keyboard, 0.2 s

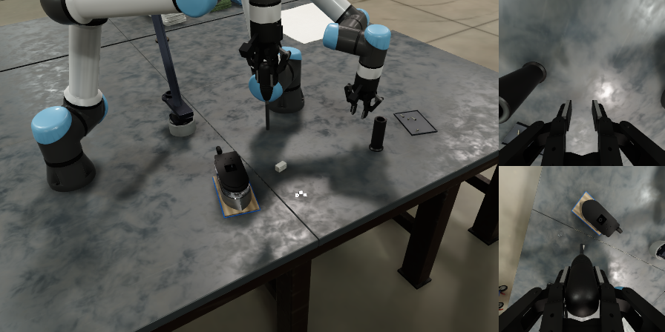R 19 500 1010, -1 100 0, -81 -1 58, 35. L 336 760 1245, -5 99 14, -78 -13 61, 31. Camera 865, -3 62 78, 100 5 0

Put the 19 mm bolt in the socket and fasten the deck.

R> d1 w1 x35 L> d39 f2 w22 k1 q11 l2
